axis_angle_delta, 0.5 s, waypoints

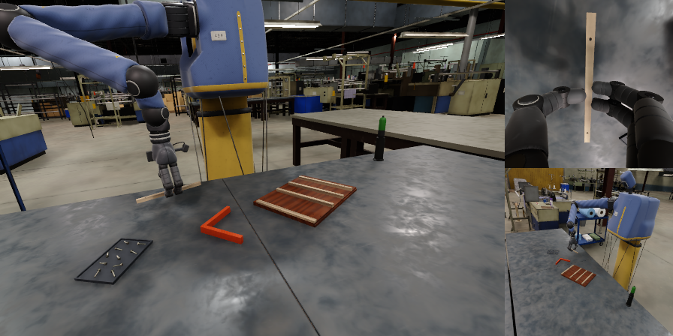R 550 -345 56, -1 1 -100, 96 27 0, 7, tips 0 -16 158, 15 13 159, -15 15 159. Base. Camera 1343 -292 374, -91 27 -31, 30 95 -6

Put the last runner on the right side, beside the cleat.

position: 5.4 11.0 0.4; rotation: 0.01 -0.01 1.00 36.8; gripper: 0.3; thumb: 0.0 0.3 -0.1; index: 0.0 -0.2 -0.1; middle: 0.0 -0.2 -0.1
base: 0.0 0.0 0.0
